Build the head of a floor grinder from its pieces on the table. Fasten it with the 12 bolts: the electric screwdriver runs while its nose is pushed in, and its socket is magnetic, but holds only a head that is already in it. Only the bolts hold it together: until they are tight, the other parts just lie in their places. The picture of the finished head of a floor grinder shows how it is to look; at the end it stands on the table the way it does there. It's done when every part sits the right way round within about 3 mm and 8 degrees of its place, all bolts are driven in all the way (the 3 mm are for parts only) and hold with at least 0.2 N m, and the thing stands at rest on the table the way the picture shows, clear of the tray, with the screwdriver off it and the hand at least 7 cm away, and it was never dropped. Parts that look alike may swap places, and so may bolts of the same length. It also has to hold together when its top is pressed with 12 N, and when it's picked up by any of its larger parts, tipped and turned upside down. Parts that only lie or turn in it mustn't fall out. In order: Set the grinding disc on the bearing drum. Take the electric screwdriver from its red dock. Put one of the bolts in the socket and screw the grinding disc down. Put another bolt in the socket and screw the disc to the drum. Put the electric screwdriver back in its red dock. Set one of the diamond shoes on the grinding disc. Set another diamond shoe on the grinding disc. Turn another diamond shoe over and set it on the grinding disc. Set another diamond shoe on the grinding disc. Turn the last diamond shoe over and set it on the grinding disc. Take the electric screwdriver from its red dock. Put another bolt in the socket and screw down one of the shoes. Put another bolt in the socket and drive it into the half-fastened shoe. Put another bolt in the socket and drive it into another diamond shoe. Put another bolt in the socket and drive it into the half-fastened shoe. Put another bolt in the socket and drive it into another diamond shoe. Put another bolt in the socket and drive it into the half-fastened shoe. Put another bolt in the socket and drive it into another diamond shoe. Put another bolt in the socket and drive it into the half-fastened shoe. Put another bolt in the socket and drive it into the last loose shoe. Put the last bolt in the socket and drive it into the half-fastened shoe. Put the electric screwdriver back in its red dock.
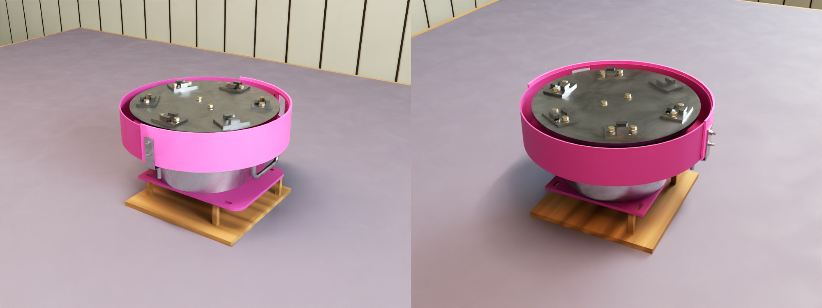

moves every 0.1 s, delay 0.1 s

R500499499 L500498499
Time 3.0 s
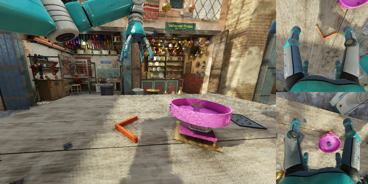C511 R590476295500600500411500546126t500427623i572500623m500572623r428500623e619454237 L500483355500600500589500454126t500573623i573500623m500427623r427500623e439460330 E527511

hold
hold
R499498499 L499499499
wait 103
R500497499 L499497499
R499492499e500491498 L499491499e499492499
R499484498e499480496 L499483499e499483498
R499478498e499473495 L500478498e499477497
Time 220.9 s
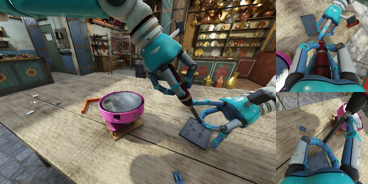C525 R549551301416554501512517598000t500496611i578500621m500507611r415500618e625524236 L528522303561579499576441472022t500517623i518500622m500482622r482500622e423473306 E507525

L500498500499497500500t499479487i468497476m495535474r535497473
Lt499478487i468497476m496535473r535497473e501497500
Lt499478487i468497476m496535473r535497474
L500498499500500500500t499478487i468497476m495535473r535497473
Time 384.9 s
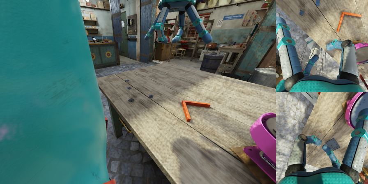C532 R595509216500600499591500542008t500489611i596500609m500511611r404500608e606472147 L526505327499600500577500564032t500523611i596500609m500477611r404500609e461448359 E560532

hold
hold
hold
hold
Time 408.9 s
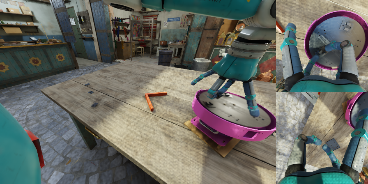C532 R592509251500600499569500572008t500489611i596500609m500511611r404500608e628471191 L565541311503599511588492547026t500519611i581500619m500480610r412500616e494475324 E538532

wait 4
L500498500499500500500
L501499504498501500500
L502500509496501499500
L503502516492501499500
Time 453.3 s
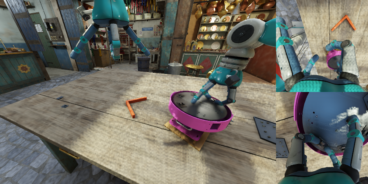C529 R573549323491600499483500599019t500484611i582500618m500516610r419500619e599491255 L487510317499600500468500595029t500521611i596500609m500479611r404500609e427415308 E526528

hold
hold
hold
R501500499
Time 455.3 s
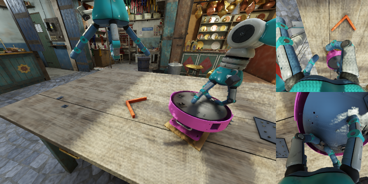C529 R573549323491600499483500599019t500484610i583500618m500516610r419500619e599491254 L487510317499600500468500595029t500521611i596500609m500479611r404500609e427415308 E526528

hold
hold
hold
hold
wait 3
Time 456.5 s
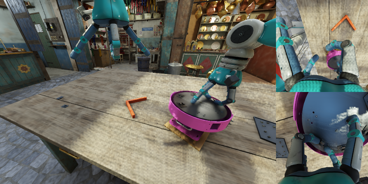C529 R573549323491600499483500599019t500484610i583500618m500516610r419500619e599491255 L487510317499600500468500595029t500521611i596500609m500479611r404500609e427415308 E526528

hold
hold
hold
hold
hold
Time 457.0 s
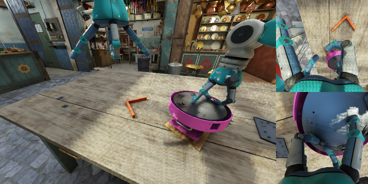C529 R573550323491600499483500598019t500484610i583500618m500516610r419500619e599491255 L487510317499600500468500595029t500521611i596500609m500479611r404500609e427416308 E526528

hold
R500501499t500502499i499500501m500498500
Rt500501500i499500500m500499500
Rt500499500i499500500m500501500
Rt500497500i499500500m500503500
Rt500495500m500504500
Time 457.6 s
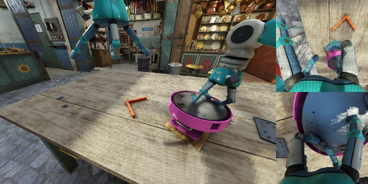C529 R573550323491600499483500599019t500483610i583500618m500516610r419500619e599491255 L487510317499600500468500595029t500521611i596500609m500479611r404500609e427415308 E526528

Rm500504500
Rt500496501m500503500
Rt500496501
Ri498500502
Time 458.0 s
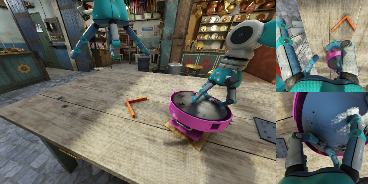C529 R573550323491600499483500598027t500480609i584500617m500520609r419500619e599491255 L487510317499600500468500595029t500521611i596500609m500479611r404500609e427415308 E526528

R500497500t500497502
R501494501
R501491501i497500502
R502488503500500499500t500499501
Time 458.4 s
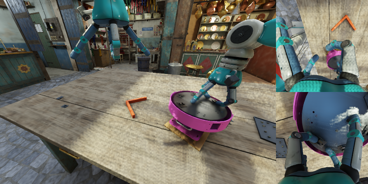C529 R573549323491600498483500598030t500477610i584500618m500521610r419500619e598490255 L487510317499600500468500595029t500521611i596500609m500479611r404500609e427415308 E526528

R505486506499500498500t500500501i499500500
R507485508498500498500i501500499
R508487510498500498500t500501500
R508489510499500497500
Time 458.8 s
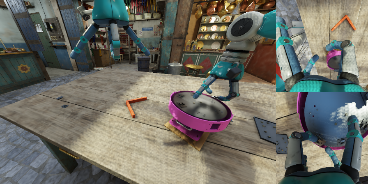C529 R575545325493600496483502598031t500476612i581500619m500521610r419500619e596487257 L487510317499600500468500595029t500521611i596500609m500479611r404500609e427415308 E526528

R506492507499500498500t500502499
R503495504499500499500
hold
R500498500t500501499
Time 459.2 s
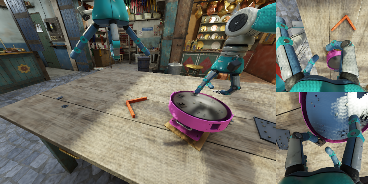C529 R578542329496600494483505598030t500478611i583500618m500521610r419500619e590484260 L487510317499600500468500595029t500521611i596500609m500479611r404500609e427415308 E526528

hold
hold
hold
hold
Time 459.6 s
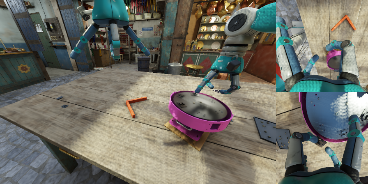C529 R578542329496600494483505598029t500479610i583500618m500521610r419500619e590484260 L487510317499600500468500595029t500521611i596500609m500479611r404500609e427415308 E526528

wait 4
Rt500499499
hold
Rt500499500
hold
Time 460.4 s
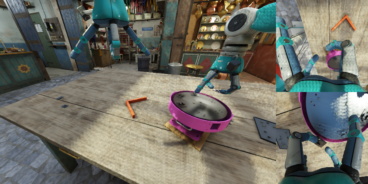C529 R578542329496600494483505598029t500478610i583500618m500521610r419500619e590484260 L487510317499600500468500595029t500521611i596500609m500479611r404500609e427415308 E526528

hold
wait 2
Rt500501500
hold
hold
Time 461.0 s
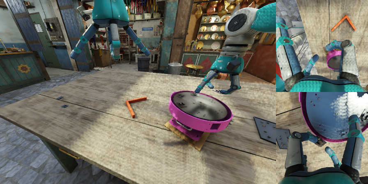C529 R578542329496600494483505598029t500478610i583500618m500521610r419500619e590484260 L487510317499600500468500595029t500521611i596500609m500479611r404500609e427415308 E526528

hold
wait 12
Rt500500501
hold
hold
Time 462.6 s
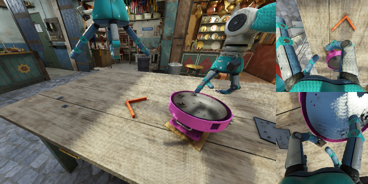C529 R578542329496600494483505598029t500478610i583500618m500521610r419500619e590484260 L487510317499600500468500595029t500521611i596500609m500479611r404500609e427415308 E526528

hold
hold
Rt500500499
hold
hold
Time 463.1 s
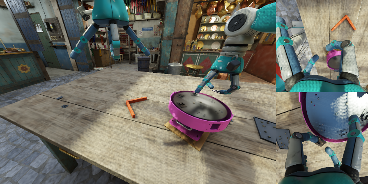C529 R578542329496600494483505598029t500478611i583500618m500521610r419500619e590484260 L487510317499600500468500595029t500521611i596500609m500479611r404500609e427415308 E526528

hold
hold
hold
hold
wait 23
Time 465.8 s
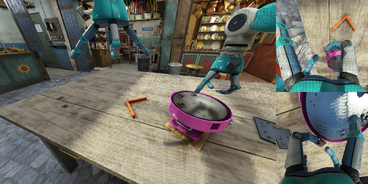C529 R578542329496600494483505598029t500478610i583500618m500521610r419500619e590484260 L487510317499600500468500595029t500521611i596500609m500479611r404500609e427415308 E526528

hold
Rt500500501
hold
hold
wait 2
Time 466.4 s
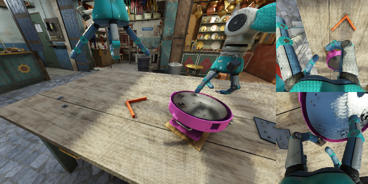C529 R578542329496600494483505598029t500478611i583500618m500521610r419500619e590484260 L487510317499600500468500595029t500521611i596500609m500479611r404500609e427415308 E526528

hold
hold
hold
hold
Rt500500499
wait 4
